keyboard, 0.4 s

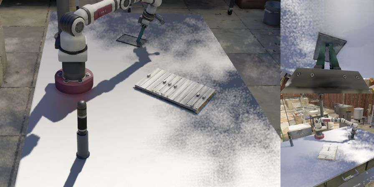R 52 908 1887, -28 96 6, -22 0 -97, 11. Camera 925, 4 56 83, 100 -7 0

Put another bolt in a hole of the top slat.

> r6 x11
